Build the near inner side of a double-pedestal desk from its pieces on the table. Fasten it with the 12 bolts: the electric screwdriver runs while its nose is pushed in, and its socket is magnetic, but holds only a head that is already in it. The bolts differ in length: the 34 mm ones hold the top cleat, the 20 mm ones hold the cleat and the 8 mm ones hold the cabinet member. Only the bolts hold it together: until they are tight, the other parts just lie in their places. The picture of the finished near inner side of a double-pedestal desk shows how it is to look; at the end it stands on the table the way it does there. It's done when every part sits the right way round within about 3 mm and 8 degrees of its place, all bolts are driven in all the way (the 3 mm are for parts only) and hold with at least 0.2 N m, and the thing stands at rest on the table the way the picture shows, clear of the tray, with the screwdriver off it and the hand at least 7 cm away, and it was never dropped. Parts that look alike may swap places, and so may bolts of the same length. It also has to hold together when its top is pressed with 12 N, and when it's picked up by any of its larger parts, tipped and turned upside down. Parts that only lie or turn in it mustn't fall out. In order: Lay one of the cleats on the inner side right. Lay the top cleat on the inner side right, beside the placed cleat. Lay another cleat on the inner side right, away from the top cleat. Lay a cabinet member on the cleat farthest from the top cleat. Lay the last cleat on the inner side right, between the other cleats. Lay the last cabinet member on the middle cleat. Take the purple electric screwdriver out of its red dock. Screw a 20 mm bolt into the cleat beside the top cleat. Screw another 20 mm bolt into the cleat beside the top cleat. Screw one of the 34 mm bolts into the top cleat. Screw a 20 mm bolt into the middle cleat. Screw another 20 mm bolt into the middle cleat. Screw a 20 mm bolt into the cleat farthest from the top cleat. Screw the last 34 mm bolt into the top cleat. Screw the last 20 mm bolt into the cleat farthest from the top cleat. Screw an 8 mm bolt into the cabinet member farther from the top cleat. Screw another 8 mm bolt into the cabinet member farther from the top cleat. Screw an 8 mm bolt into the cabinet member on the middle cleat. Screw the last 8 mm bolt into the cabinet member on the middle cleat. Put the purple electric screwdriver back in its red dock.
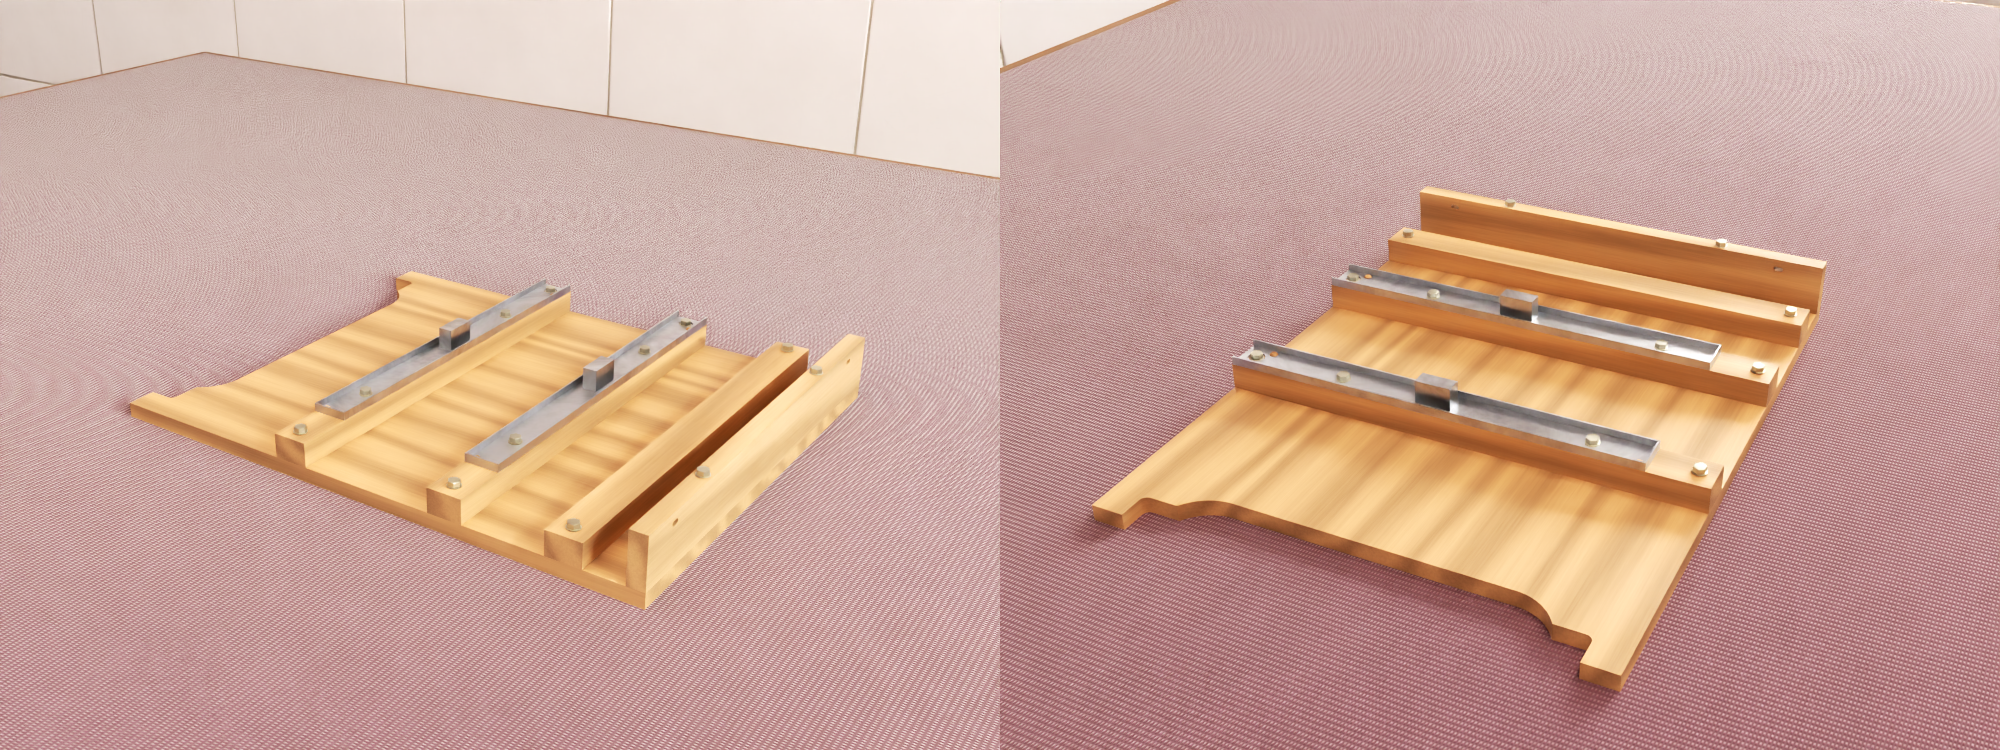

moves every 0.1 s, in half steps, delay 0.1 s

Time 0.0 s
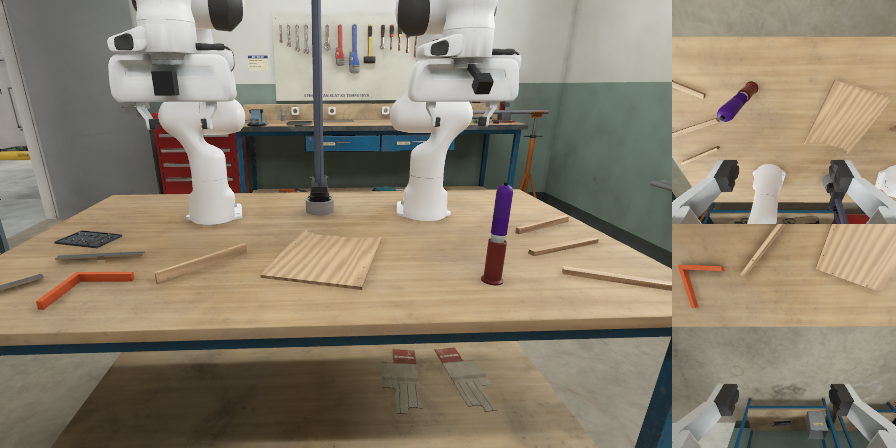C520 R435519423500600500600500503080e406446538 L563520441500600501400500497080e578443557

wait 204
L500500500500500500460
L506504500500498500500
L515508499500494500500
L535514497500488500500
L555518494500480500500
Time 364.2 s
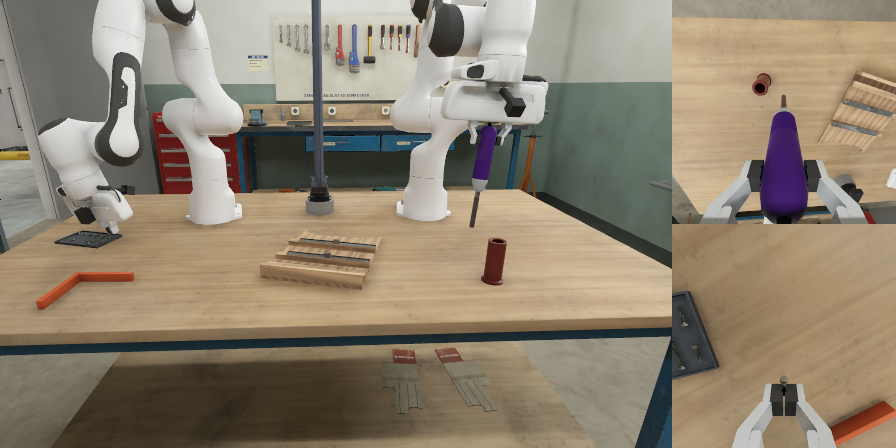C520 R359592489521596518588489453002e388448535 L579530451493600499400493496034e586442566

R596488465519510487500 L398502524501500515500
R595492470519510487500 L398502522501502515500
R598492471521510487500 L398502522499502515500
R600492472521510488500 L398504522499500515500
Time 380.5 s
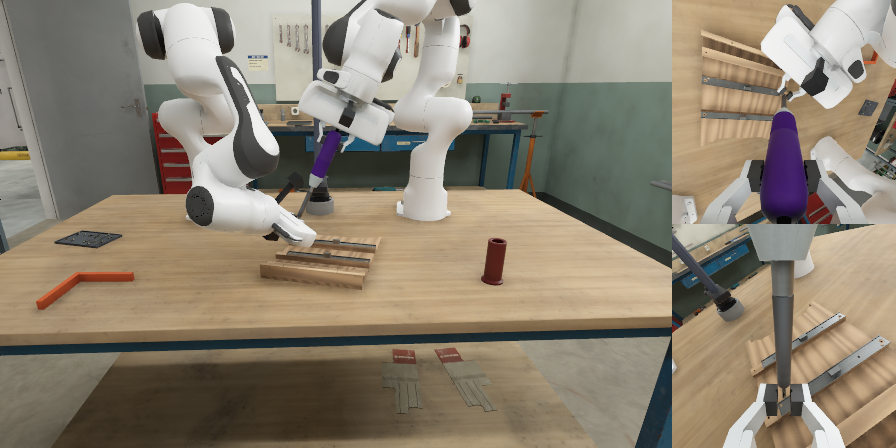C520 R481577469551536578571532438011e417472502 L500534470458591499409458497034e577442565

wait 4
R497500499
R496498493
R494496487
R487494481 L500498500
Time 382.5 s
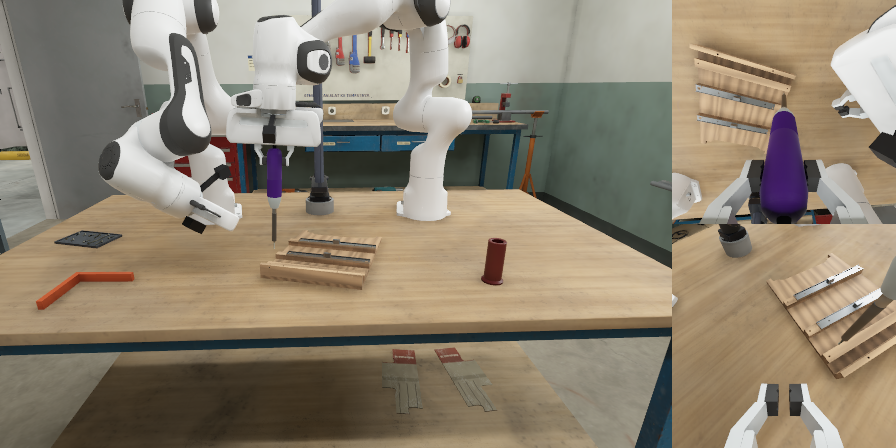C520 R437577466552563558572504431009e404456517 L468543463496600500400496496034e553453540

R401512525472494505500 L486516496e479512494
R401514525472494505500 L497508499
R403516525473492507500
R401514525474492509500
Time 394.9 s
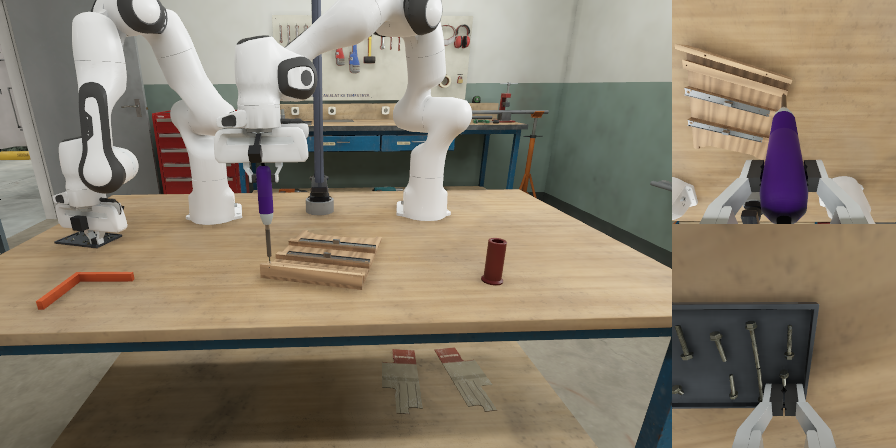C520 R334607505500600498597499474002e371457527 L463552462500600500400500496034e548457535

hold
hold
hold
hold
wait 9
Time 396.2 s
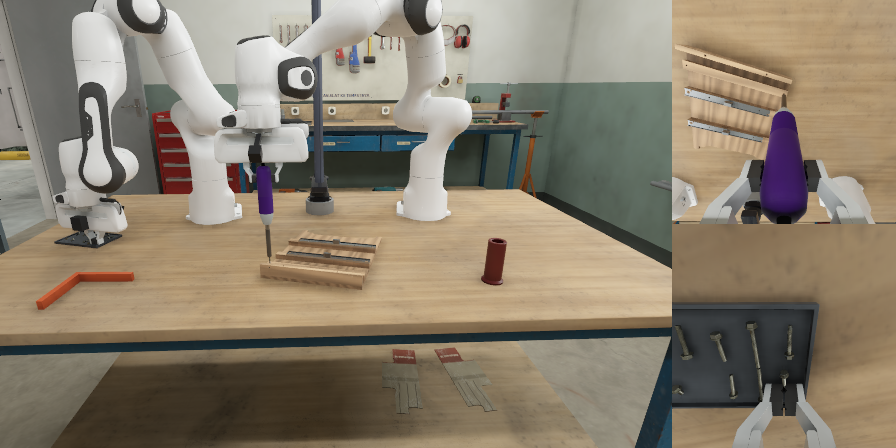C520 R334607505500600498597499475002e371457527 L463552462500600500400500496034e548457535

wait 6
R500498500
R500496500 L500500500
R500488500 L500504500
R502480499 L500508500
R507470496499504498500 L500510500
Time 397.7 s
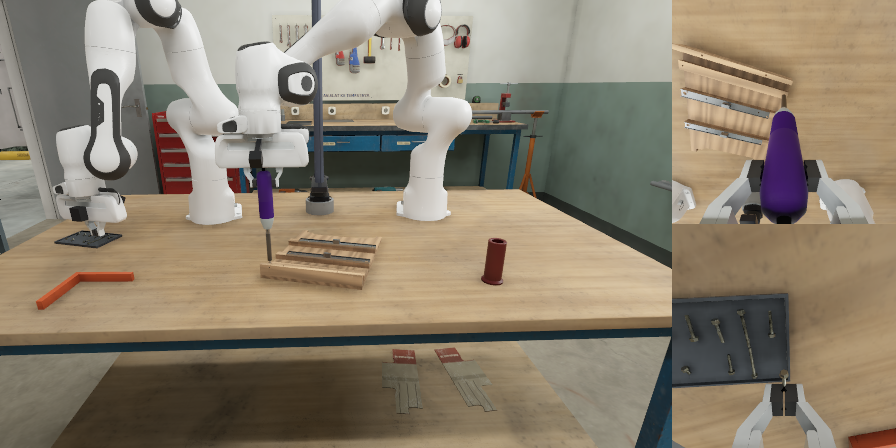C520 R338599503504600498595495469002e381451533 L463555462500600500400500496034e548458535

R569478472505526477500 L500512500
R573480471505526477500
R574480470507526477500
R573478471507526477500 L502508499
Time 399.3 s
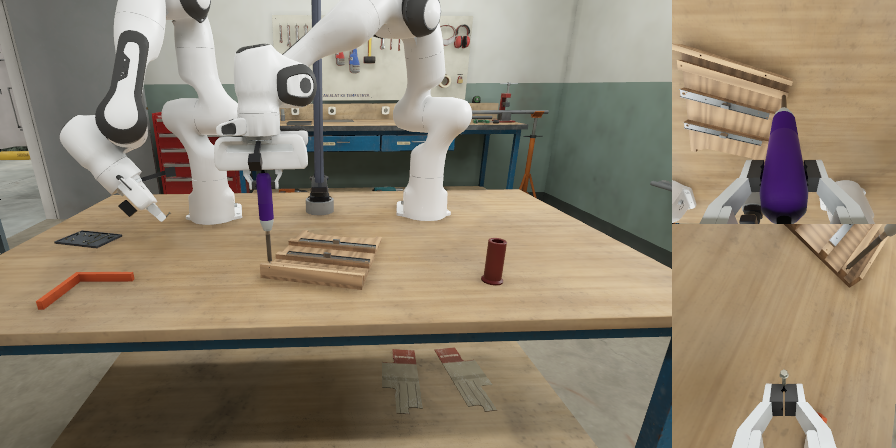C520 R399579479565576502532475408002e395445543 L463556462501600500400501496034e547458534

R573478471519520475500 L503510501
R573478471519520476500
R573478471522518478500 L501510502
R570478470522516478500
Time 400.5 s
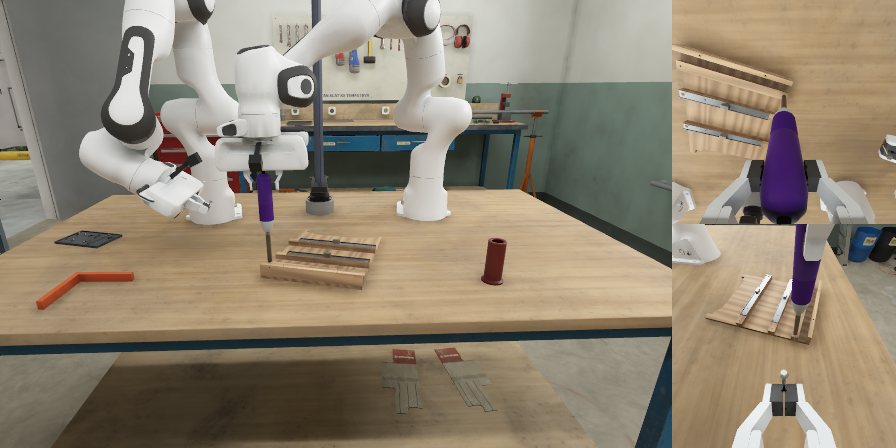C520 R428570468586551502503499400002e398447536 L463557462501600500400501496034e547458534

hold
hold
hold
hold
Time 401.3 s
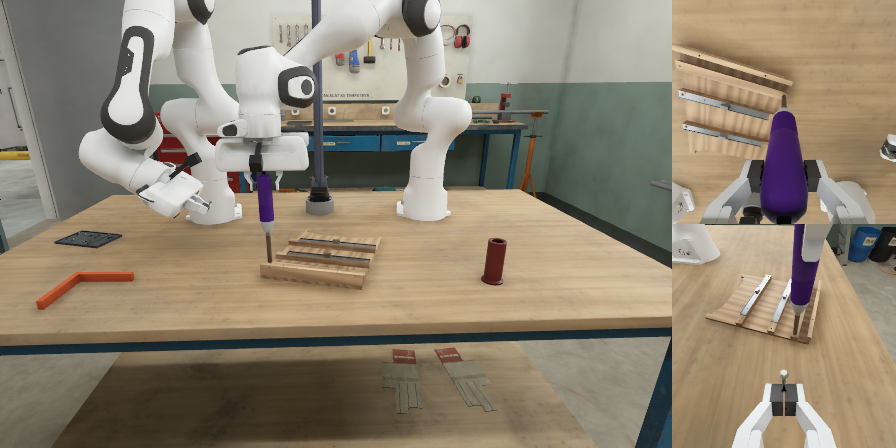C520 R428570468586551502503499400002e398447536 L464557462500600500400500496034e547458534

hold
L500512500
hold
hold
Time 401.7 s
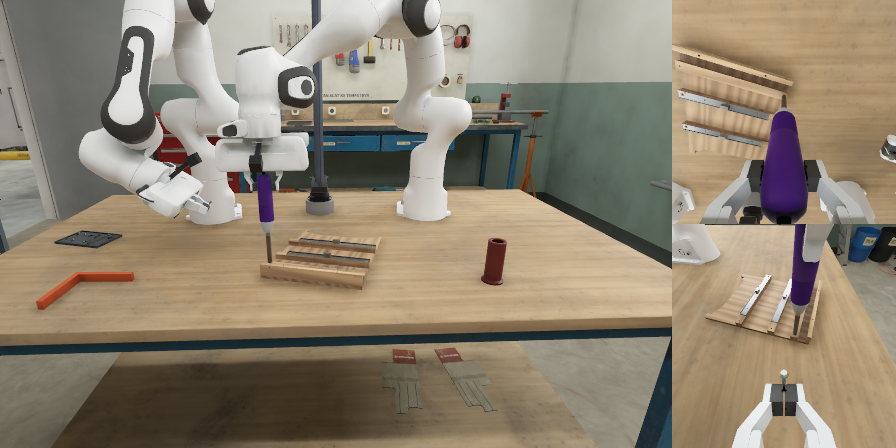C520 R428570468586551502503499400002e398447536 L463557462501600500400501496034e547458534

L503510501
hold
hold
hold
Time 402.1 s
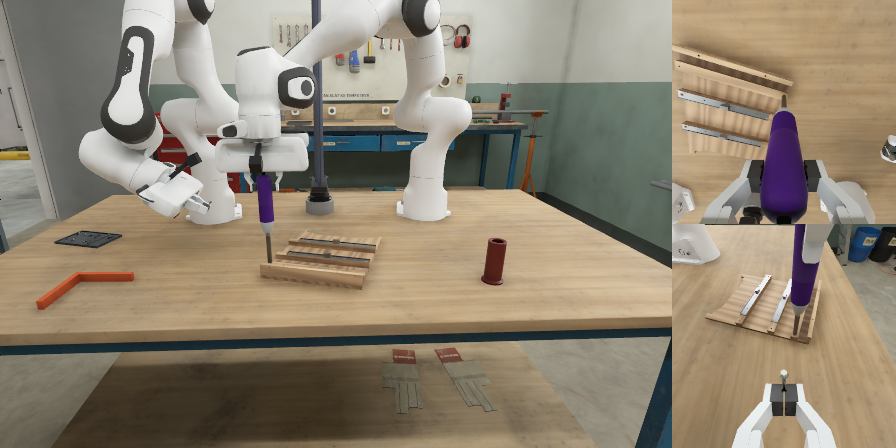C520 R428570468586551502503499400002e398447536 L463557462501600500400501496034e547458534

hold
hold
hold
hold
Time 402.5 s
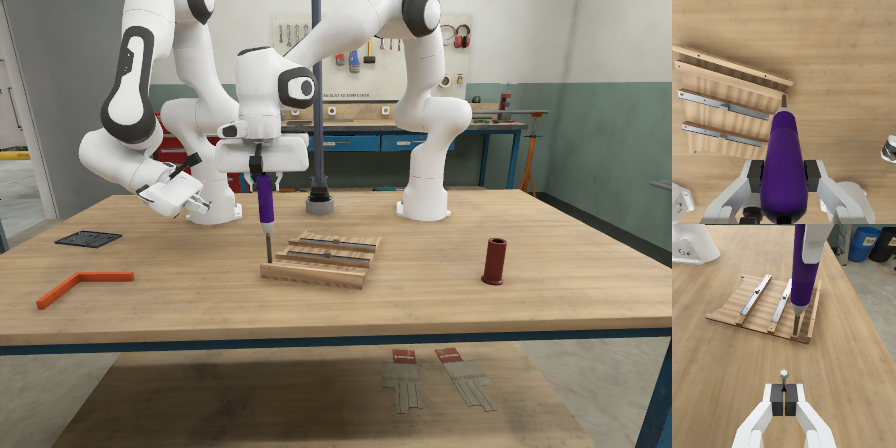C520 R428570468586551502503499400002e398447536 L463557462501600500400501496034e547458534

hold
hold
hold
hold
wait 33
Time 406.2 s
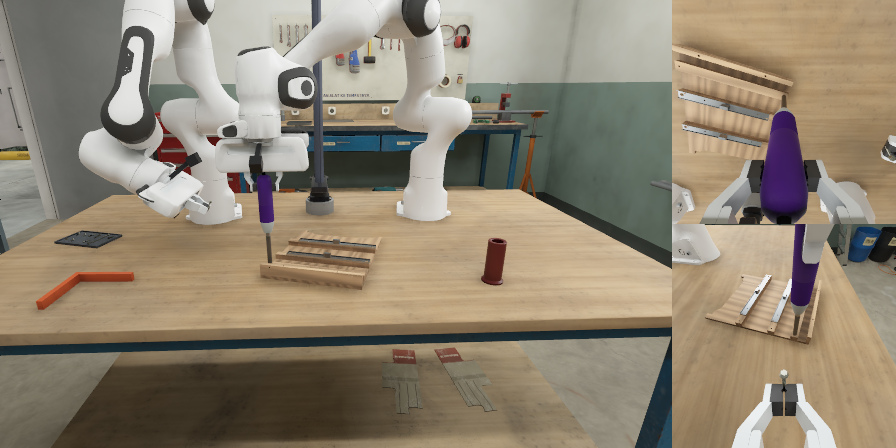C520 R428570468586551502503499400002e398447536 L463557462501600500400501496034e547458534

hold
hold
hold
hold
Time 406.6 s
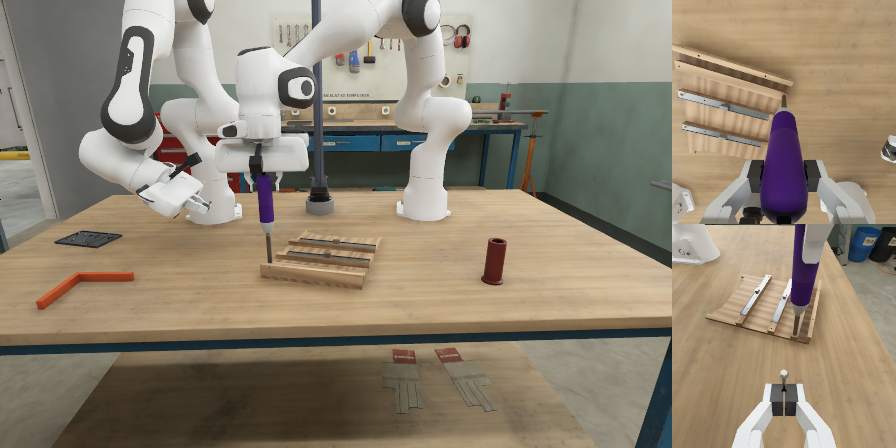C520 R428570468586551502503499400002e398447536 L463557462501600500400501496034e547458534

hold
hold
hold
hold
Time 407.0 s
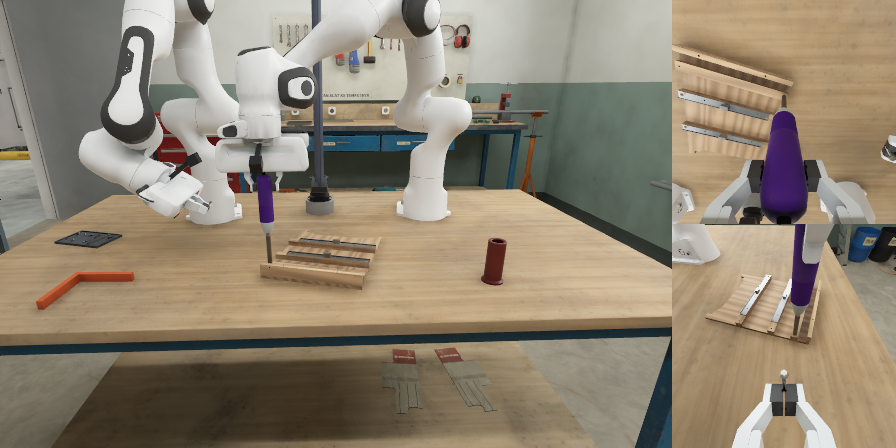C520 R428570468586551502503499400002e398447536 L463557462501600500400501496034e547458534

hold
hold
hold
hold
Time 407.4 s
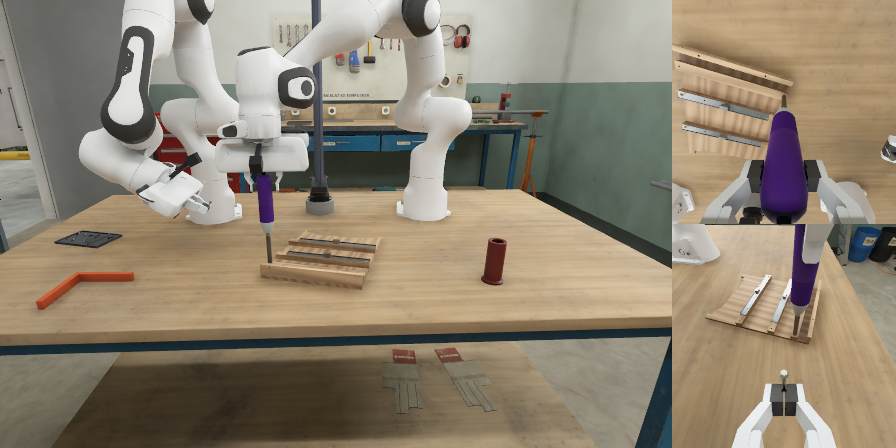C520 R428570468586551502503499400002e398447536 L463557462501600500400501496034e547458534

hold
hold
hold
hold
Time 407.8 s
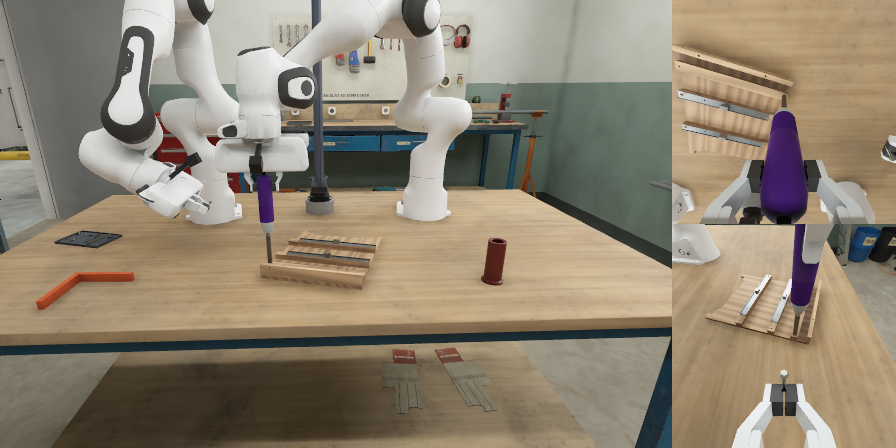C520 R428570468586551502503499400002e398447536 L463557462501600500400501496034e547458534

hold
hold
hold
hold
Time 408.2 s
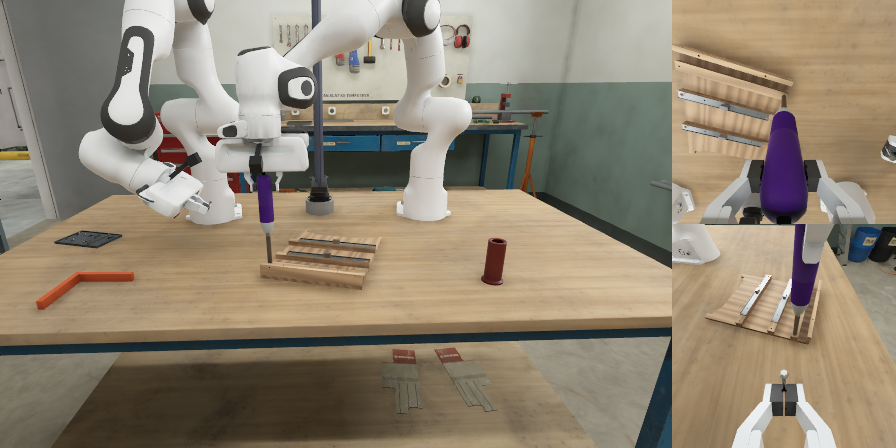C520 R428570468586551502503499400002e398447536 L463557462501600500400501496034e547458534

L500508500
L500506500
L500504500
L502502499501500502500
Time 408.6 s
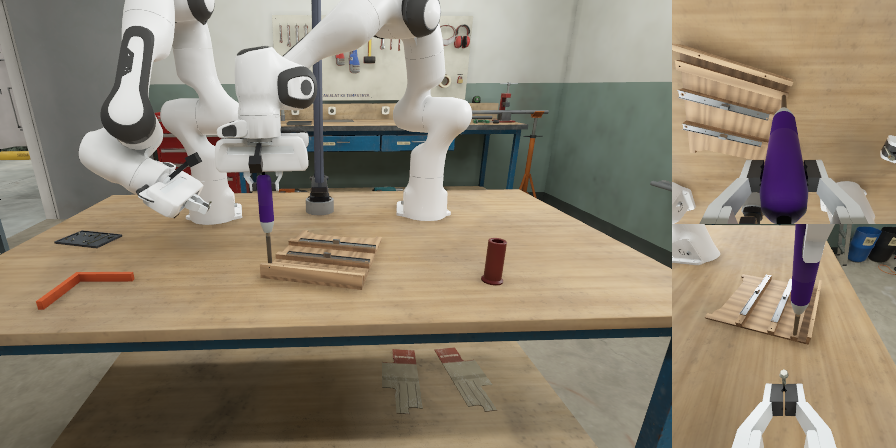C520 R428570468586551502503499400002e398447536 L463557462501600500400501496034e547458534

L504500494503500503500
L509500489506500506500
L514502478514500510500
L517504471519500513500
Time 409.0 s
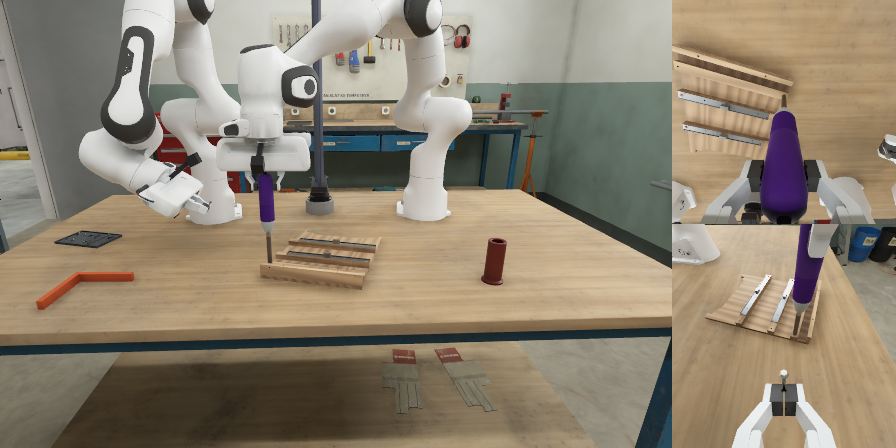C520 R428570468586551502503499400002e398447536 L465556460498600504400498497034e548458533

L521508463524500515500
L522510461525500517500
L526512459527498518500
L526516459525498519500
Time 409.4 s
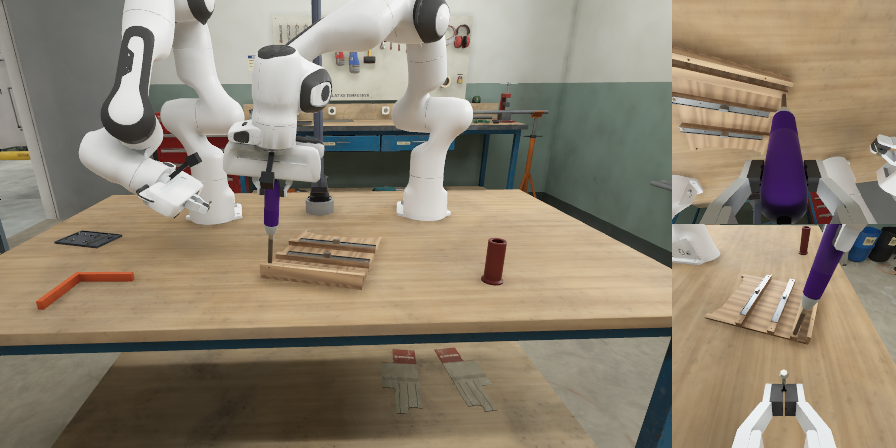C520 R428570468586551502503499400002e398447536 L470558452487597523401488496034e550462526

L524518460525498517500
L519516464522498514500
L516508471515498512500
L514498478509500508500
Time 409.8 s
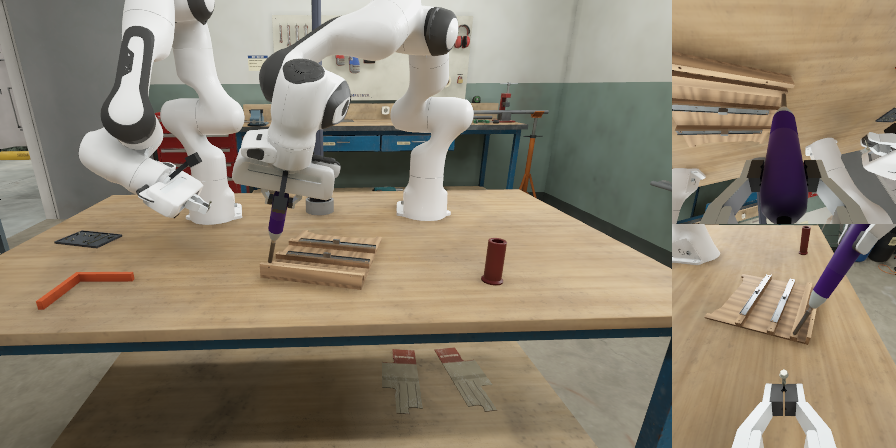C520 R428570468586551502503499400002e398447536 L475561444476588541403477492034e553471514

R503500501 L517482488502498506500
R509502501 L523468500495498504500
R525508500 L530456519487496506500
R545514502 L540448537481496506500
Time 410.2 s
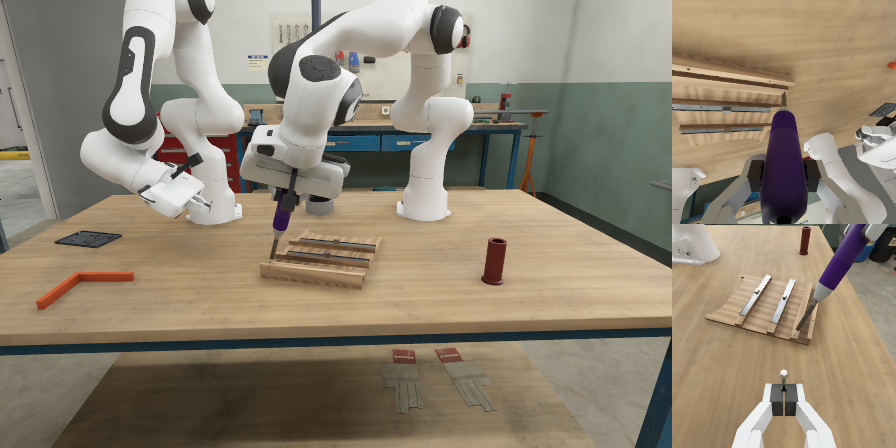C520 R430570468586551502503499400002e398447535 L478557444472588539404473491034e555468515

R568520502 L548444553477496508500
R586524504500500500500 L551442563475496508500
R597526505 L554444564474494509500
R599524504 L554444566473494507500
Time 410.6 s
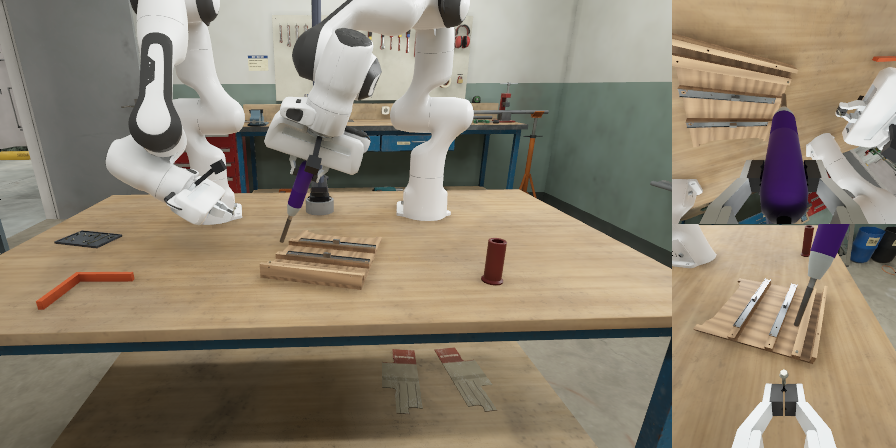C520 R447576468586551503503500400002e403449530 L489545457464591519407464493034e565449540

R599524504 L551446563473494507500
R601522504 L547452556477496508500
R594522504 L536464545483498506500
R584520503 L523476530489498504500
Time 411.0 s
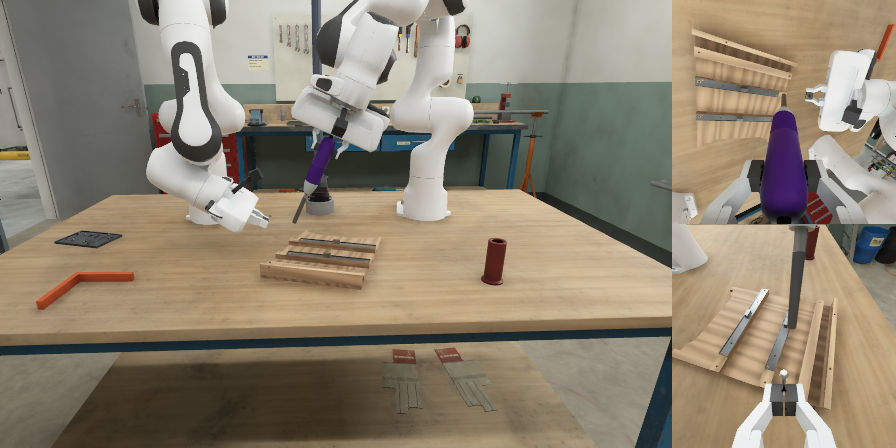C520 R468580469586551503504500400002e410452525 L499535468458591502409458497034e572443564

R563516504 L511486515494498502500
R544510500 L504492505
R525506498
hold
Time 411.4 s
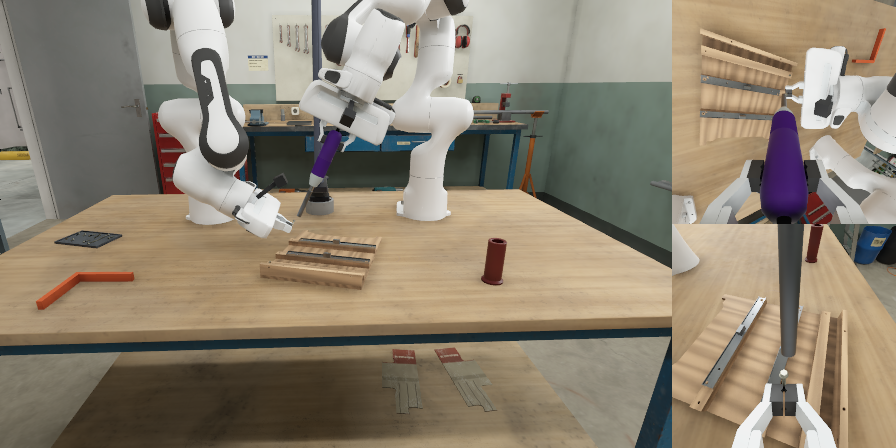C520 R477583470586551503503500400002e413454522 L501534470458591499410457497034e574442568

hold
hold
hold
R500500500
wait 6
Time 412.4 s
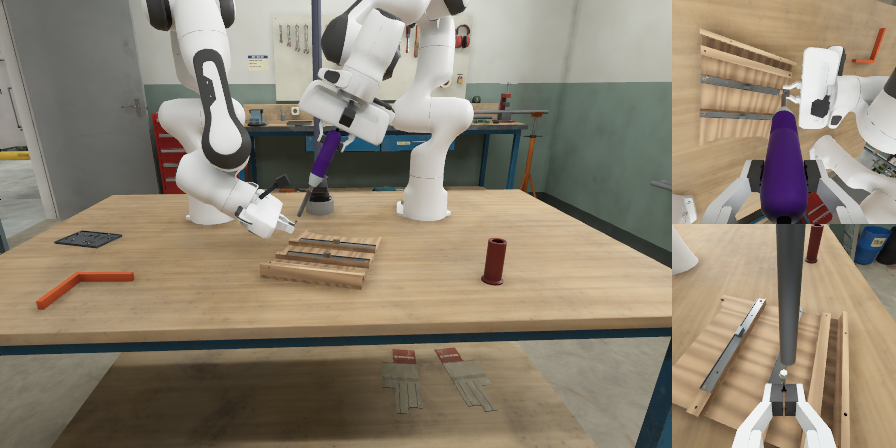C520 R478583470586551502503499400002e414455522 L500534470457591499410457497034e573442568

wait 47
R500500500500500500505
R502498499
R503494497
R505490496
R506486498
R506484500
R506484500
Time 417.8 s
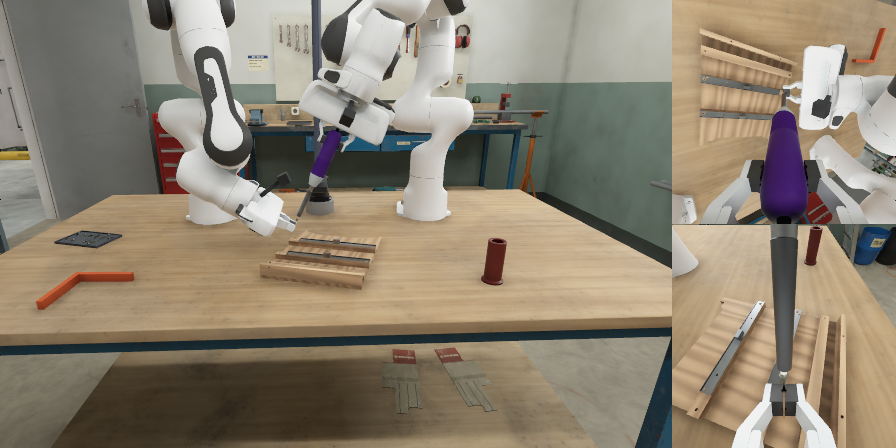C520 R479581469586551502503499400002e414454524 L501534470457591499410457497034e574442568

R506488500
R506488500
R506486500
R509484501
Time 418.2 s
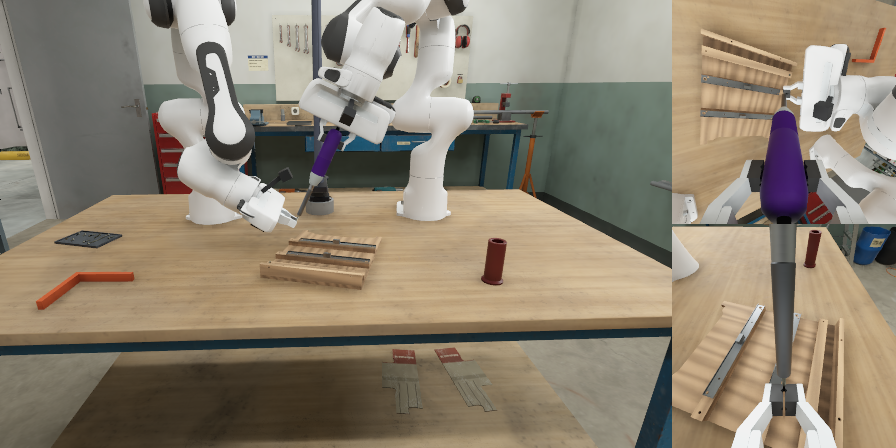C520 R480579469586552502503500400002e414453525 L501533470457590499410457497034e574442568

R509486501 L499506503
R509486501
R506488500
R506490500
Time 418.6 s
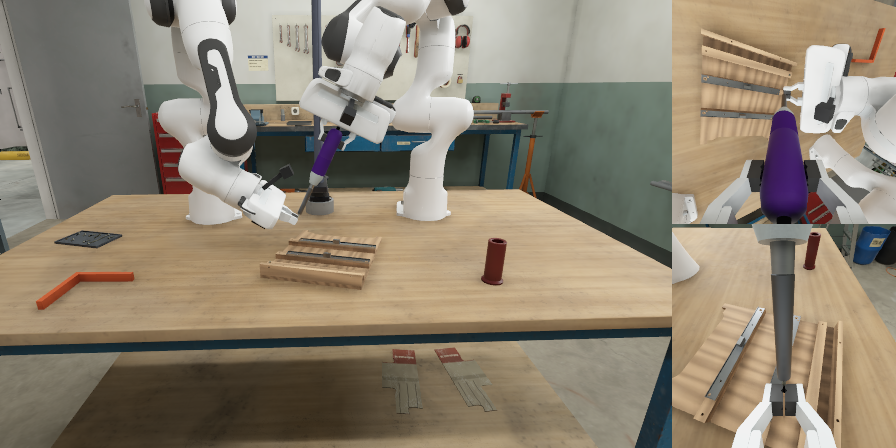C520 R480577469585552502503500400002e414452527 L501533470457590499410457497034e574442568

R506492500
hold
hold
R502498499499500498490
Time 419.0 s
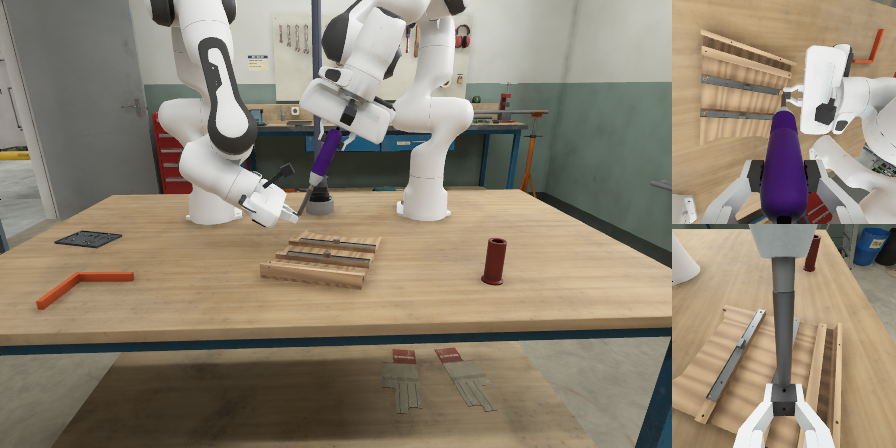C520 R481577469586552502503500400000e414452527 L501533470457590499410457497034e574442568

R502500499
R500502500
R500502500500500500505
hold
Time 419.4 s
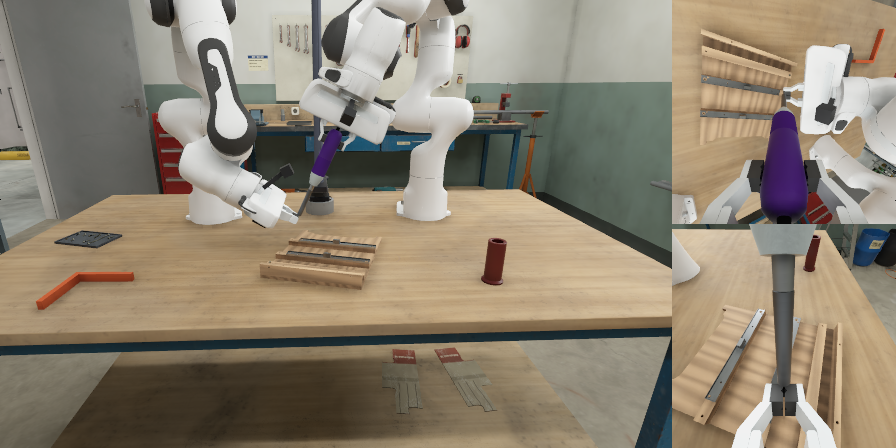C520 R481577469586551502503499400002e414452526 L501533470457590499410457497034e574442568

hold
hold
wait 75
R500500500502500499515
R500500500502500499508
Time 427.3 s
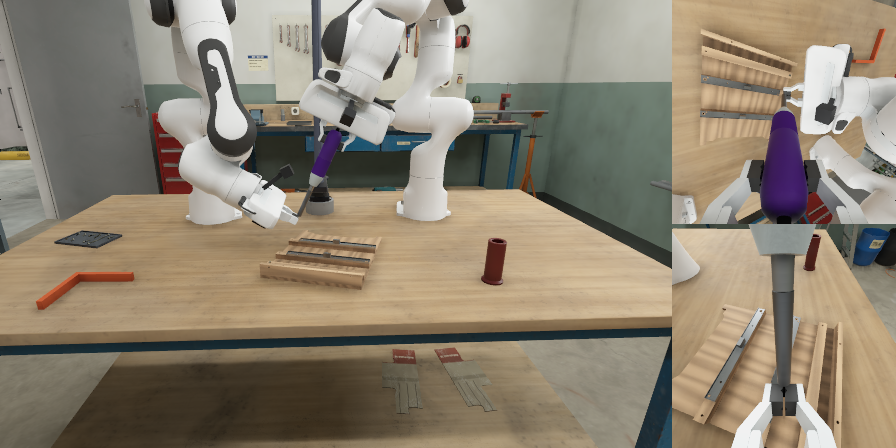C520 R481577469586551502503499400002e414452526 L501533470458591499410457497034e574442568

R500500500500500500500
hold
hold
hold
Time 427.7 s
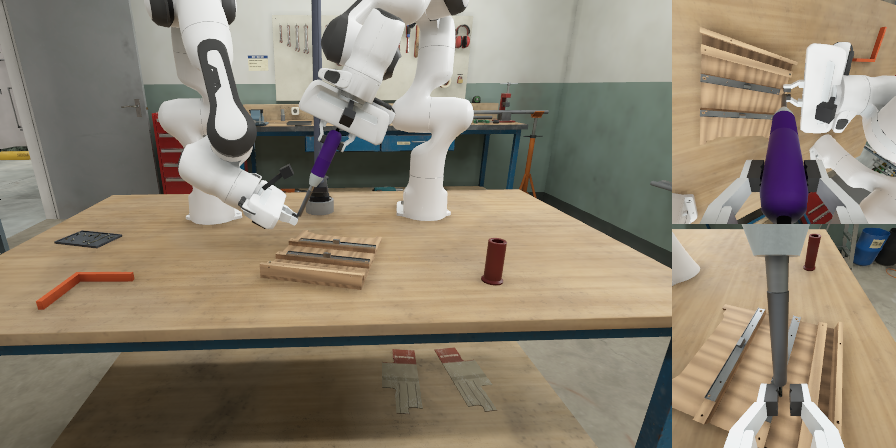C520 R481577469586551502503500400010e414452526 L501534471458591500409458497034e574442568

hold
R500498500
R496496499
R487490500
R477486500
R463482498498498501500
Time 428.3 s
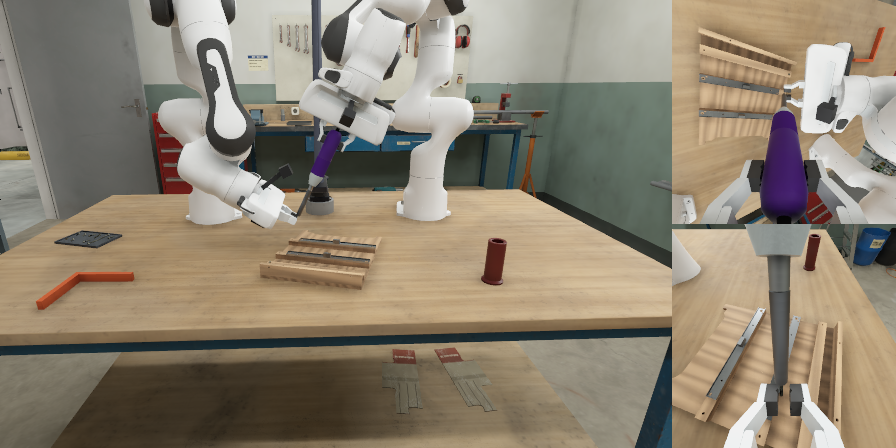C520 R480577469586551502503500400010e413452527 L500533471456590500410456497034e574442568

R450486496495496504500 L502502495499500496500
R439494495489494510500 L509502484500500494500
R431504496484490516500 L518508473502500487500
R422516495479486520500 L530512458501500478500
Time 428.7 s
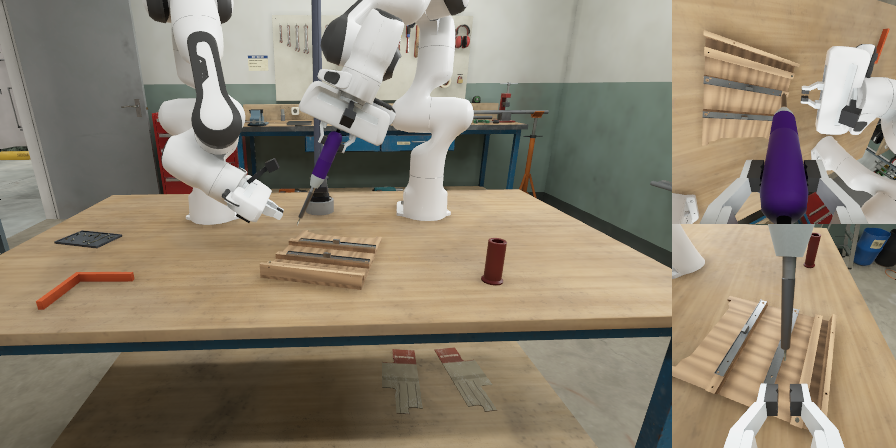C520 R468574468583556502507494400010e409449532 L502535469461592500408461497034e573443565

R414522496478482522500 L538516449500500475500
R405524501479482524500 L543522441500500470500
R399520503479482524500 L543528441502500468500
R397518508480482522500 L542530443502500470500
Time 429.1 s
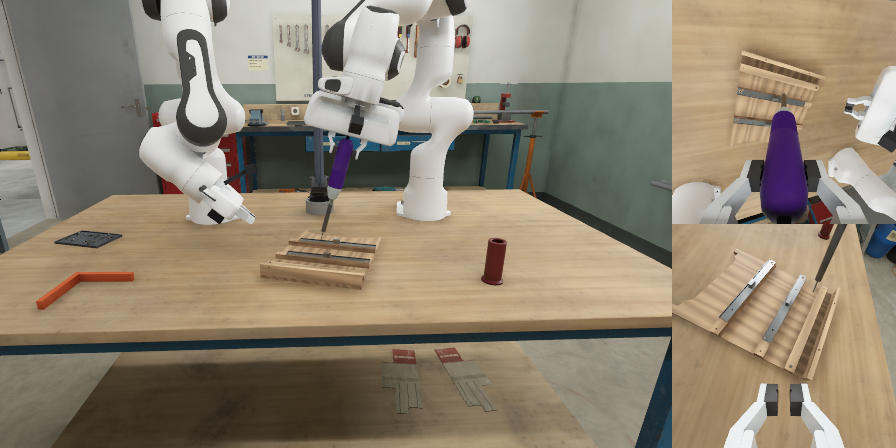C520 R452578468575567502519482403010e407448534 L509538459478598500403478497034e571444557

R397520514482482521500 L536528452500500475500
R395520519484482520500 L528526465500500481500
R395520521484482522500 L518522477501502489500
R395518521486482522500 L509516489
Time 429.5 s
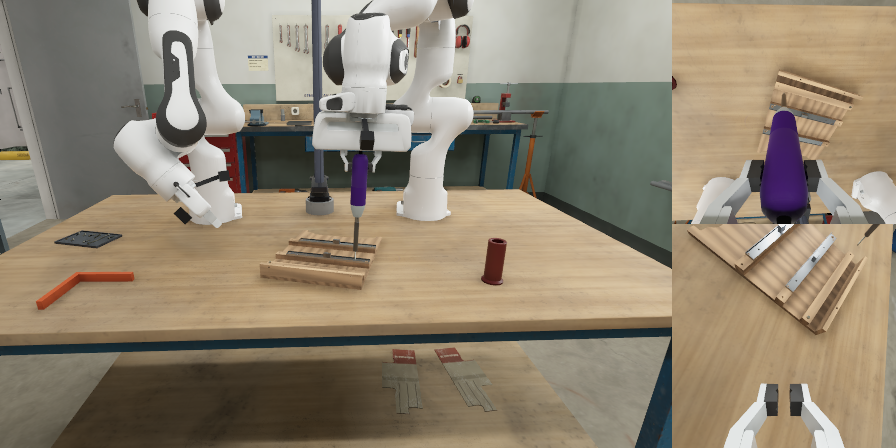C520 R430581470564577501535472410010e403446537 L517544449497600502400498496034e570446546

R397516520487482519500 L502510495499500498500
R396516525487482519500
R398514529487482519500
R398512530489482518500
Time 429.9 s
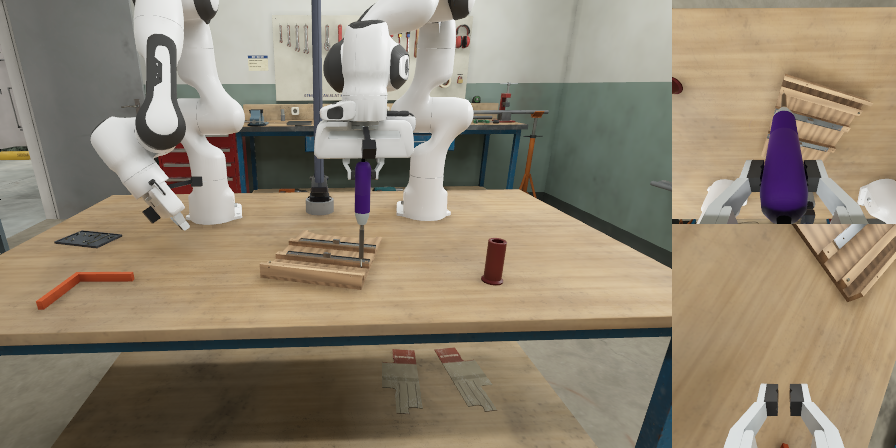C520 R408585475552585501551469419010e399446539 L518547448500600502400500497034e569447543

R399512532492482520500
R400512536492482520500
R399512539491482518500
R400514541491482518500
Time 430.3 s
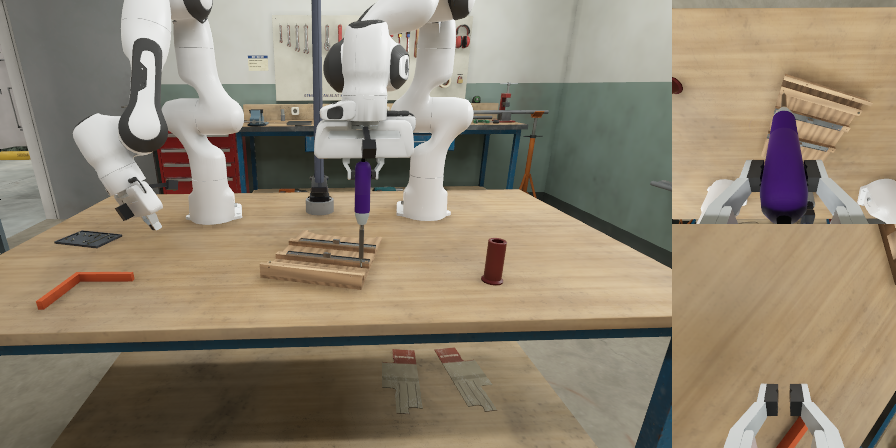C520 R387587482541591500565471430010e395445542 L518547448500600502400500497034e569447544

R401516544492480520500
R401516544494480519500
R402516548494480519500 L500498500
R408518553494480521500
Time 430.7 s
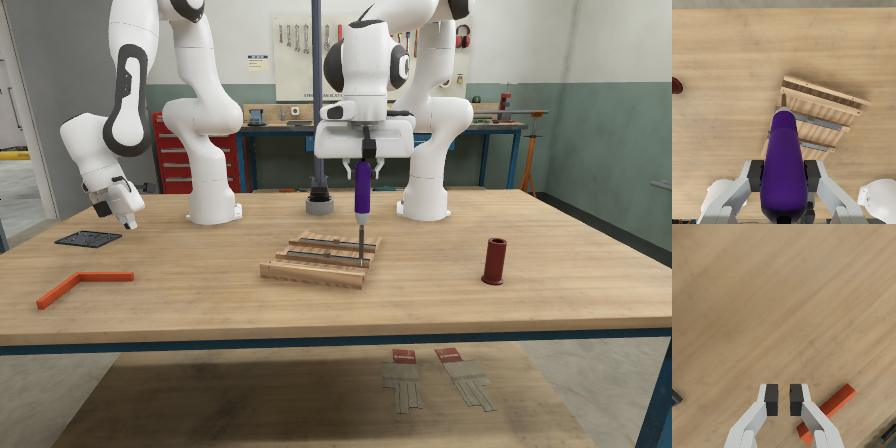C520 R364590492528596500579477443010e389446542 L518547448500600502400500497034e569447544

R414518557494480521500
R416518564495478523500
R420518570497476522500
R428520569497476522500
